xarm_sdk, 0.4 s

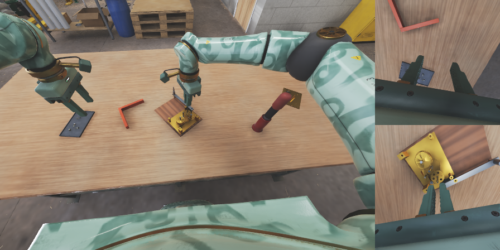R 548 -40 108, -3 3 -100, 93 36 -1, 10. L 491 319 182, 0 0 -100, -100 1 0, 54. Base. Camera 174 -6 510, 54 -5 -84, -9 -100 0
right.set_servo_cartesian([547.6, -40.3, 108.3, -179.2, -1.9, 111.2])
right.set_gripper_position(80)
left.set_servo_cartesian([491.2, 319.5, 182.4, 179.8, 0.0, -90.4])
left.set_gripper_position(414)
base.move(0.0, 0.0, 0.0)

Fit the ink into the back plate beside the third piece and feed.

right.set_servo_cartesian([546.8, -39.9, 97.7, -179.2, -1.9, 111.2])
base.move(0.0, -0.2, 0.0)
